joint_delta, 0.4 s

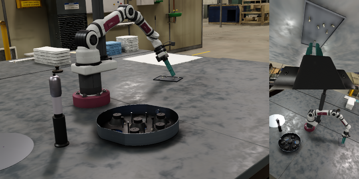R joints -102 64 64 -53 61 -104, 1 559 34, 44 19 -88, -52 85 -8, 11. Camera 1169 -741 435, -73 63 -27, 66 75 -5

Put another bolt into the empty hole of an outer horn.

R398580526130634797500
